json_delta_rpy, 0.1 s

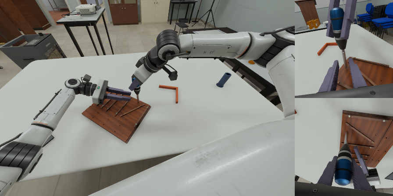R 505 -89 162, 43 34 -84, -63 78 0, 37. L 512 -49 85, -27 -90 -34, -96 28 0, 29. Base. Head -20 50. Camera 143 -26 496, 60 -22 -77, -34 -94 0

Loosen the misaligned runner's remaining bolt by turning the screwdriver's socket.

{"right": {"position": {"x": 0.3, "y": -0.1, "z": -0.5}, "grip": 0.21}}
